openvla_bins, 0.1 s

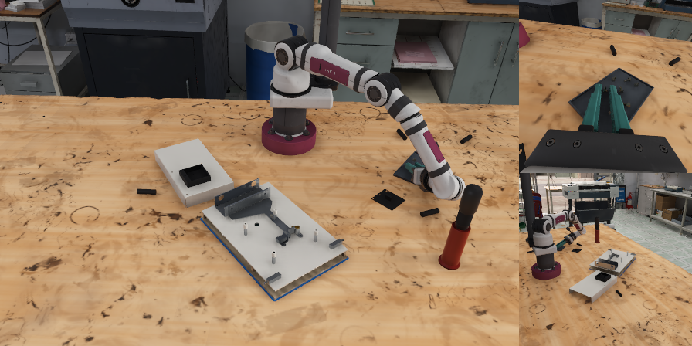R 441 -19 1372, -3 -22 98, 100 -2 3, 14. Camera 815, 0 -80 -60

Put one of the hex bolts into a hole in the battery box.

128 128 128 129 128 128 27
